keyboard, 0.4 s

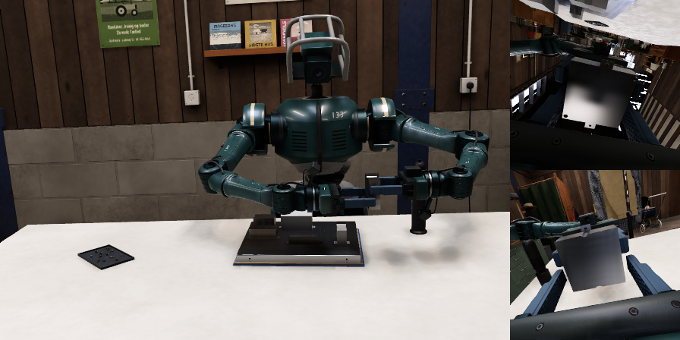R 263 359 1263, 100 0 -7, -7 0 -100, 88. L 277 331 1262, -100 0 7, -7 0 -100, 74. Base. Camera 1279, -1 21 98, 100 5 0

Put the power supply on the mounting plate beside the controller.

R> d7 r1 s2 L> x13
